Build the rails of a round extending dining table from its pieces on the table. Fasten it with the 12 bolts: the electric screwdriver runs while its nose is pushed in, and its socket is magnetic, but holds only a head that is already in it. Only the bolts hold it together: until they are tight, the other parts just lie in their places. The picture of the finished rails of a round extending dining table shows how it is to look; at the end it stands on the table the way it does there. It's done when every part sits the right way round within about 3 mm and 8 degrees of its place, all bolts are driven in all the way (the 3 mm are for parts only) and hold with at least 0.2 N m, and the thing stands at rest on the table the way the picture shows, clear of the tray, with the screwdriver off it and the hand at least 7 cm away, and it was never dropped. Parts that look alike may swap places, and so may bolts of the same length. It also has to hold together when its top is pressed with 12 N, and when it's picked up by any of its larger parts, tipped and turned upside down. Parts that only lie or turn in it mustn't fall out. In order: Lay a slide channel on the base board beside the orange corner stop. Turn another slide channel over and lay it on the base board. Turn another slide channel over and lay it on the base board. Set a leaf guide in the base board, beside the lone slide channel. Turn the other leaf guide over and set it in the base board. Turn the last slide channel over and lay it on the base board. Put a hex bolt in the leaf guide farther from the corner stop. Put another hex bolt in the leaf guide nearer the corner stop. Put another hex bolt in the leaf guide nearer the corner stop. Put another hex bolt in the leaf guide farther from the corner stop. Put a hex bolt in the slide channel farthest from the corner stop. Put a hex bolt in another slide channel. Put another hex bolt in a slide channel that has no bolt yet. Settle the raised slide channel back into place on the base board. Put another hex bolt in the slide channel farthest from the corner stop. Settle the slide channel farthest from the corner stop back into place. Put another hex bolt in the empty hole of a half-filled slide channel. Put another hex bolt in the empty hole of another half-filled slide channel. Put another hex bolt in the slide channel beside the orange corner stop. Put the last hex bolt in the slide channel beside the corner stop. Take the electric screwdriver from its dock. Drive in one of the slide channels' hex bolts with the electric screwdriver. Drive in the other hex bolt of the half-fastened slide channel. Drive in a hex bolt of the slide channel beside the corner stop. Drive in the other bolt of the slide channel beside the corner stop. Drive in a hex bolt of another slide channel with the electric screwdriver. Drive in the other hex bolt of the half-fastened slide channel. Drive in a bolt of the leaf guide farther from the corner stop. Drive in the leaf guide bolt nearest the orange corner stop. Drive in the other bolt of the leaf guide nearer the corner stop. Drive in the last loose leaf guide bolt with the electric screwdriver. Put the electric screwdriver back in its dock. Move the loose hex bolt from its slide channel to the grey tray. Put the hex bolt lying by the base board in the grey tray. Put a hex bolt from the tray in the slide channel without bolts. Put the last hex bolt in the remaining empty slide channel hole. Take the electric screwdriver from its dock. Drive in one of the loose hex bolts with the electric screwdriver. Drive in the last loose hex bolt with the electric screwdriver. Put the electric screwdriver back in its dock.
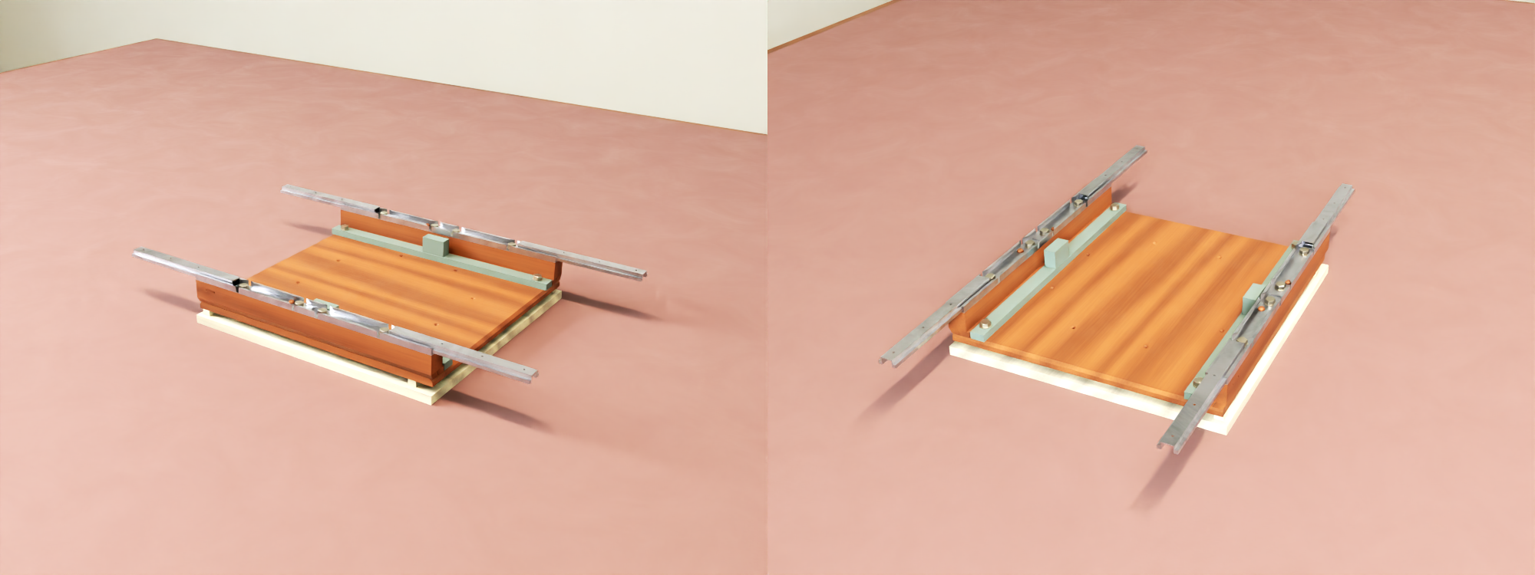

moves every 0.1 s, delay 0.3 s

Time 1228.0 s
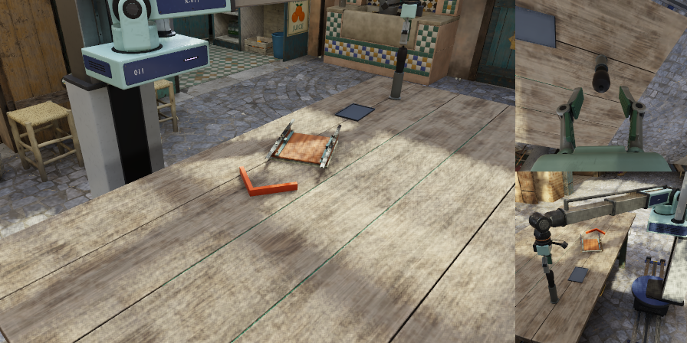C530 R642595670500600499540501592060e619539663

R500525499
R500518500
R500511500
hold
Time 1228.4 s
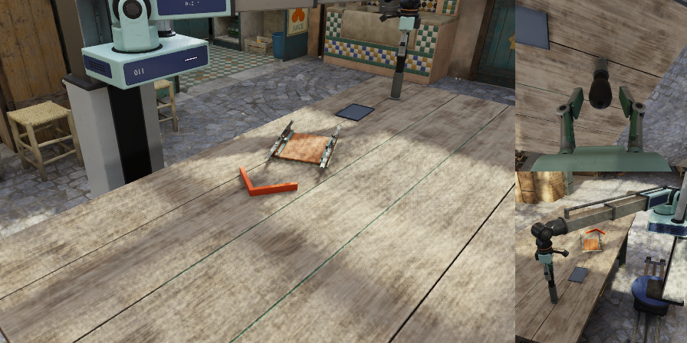C530 R642607670500600499540501592060e619551663

hold
R500500500501500500460
R500500500501500500460
R500500500500500500460
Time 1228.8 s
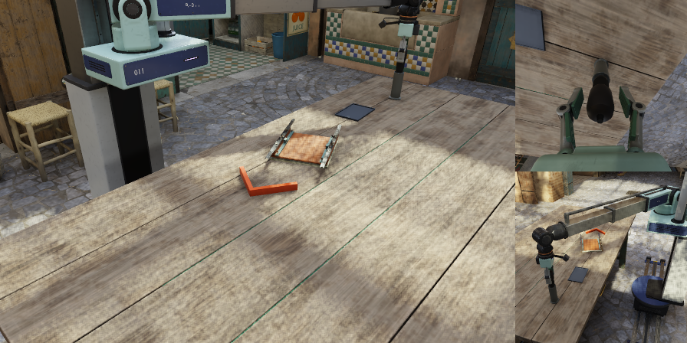C530 R642611670500600499540501592060e619554663

hold
R500500500500500500460
hold
hold
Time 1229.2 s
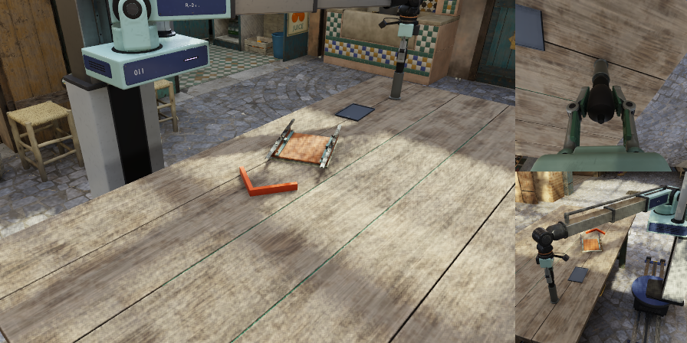C530 R642611670500600500540500592037e619554663

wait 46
R500500500
R500493500
R500483500
R500466500
R499451500
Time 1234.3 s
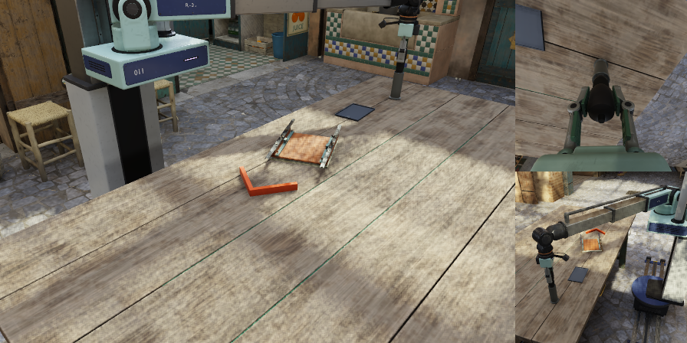C530 R642611670500600500540500592037e619554663

R499440500
R499434500
R493436495
R486443488
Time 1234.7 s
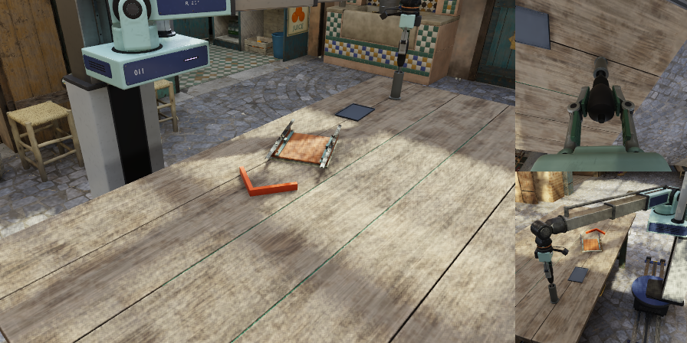C530 R642600670500600500540500592037e619546663

R473460476500499500500
R462479465
R454492458
R450499455500499500500
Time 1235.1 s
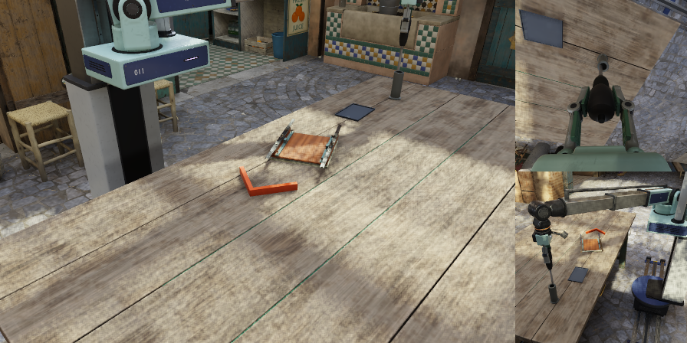C530 R640580668500600500540500592037e617528662

R449499455
R449500455
R449500455
R449499454499499500500
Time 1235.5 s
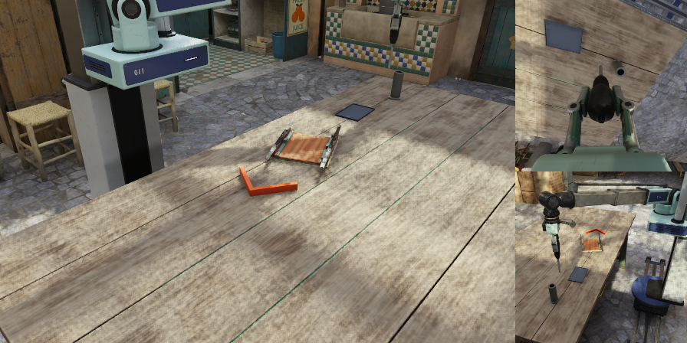C530 R623577652500600500538500592037e599523647

R449499454
R449498454
R450498454500499501500
R450498455
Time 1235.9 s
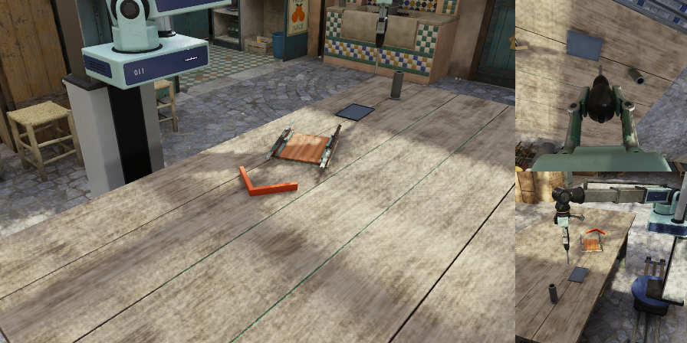C530 R606577638501600500537500593037e582524633

R450499455
R449499455500499500500
R448499454
R448499455500499500500
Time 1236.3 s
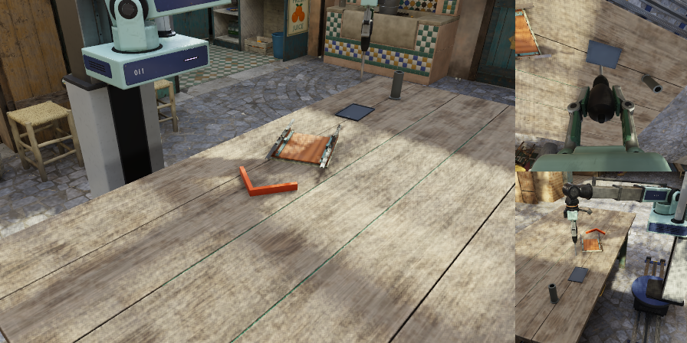C530 R592577624500600500537500593037e570524623

R448499455
R449500455
R448500455499499501500
R448500454
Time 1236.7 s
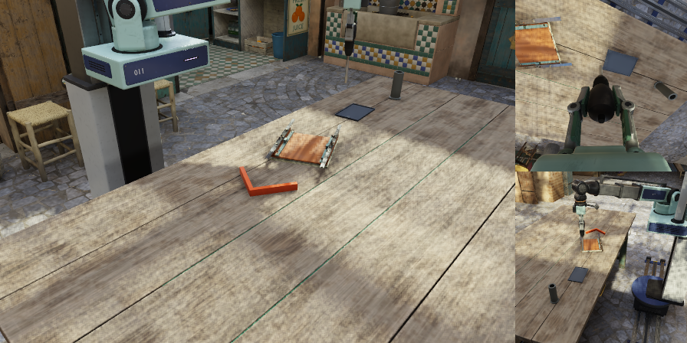C530 R575577609500600500536500593037e553524609

R449500454
R450499454500499500500
R450499454
R449499454500499500500
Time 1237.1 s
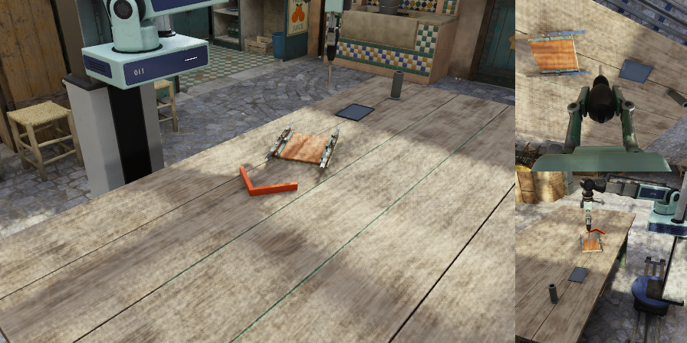C530 R558577595500600500535500594037e536525597

R449500455
R449503456
R452512458499499500500
R455523461
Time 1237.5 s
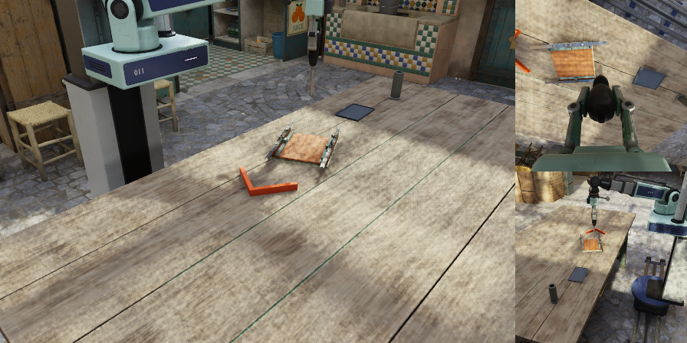C530 R541577579500600500534500594037e519525584

R465535469
R475543477500499501500
R486544487
R493540493
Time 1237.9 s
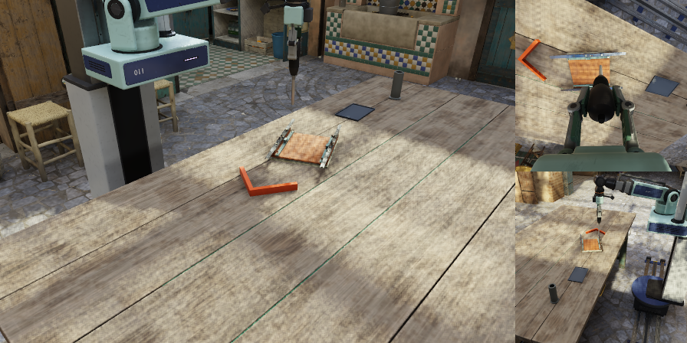C530 R525582566501600500533500594037e504529573

R497531498
R499522499
R500513500
hold
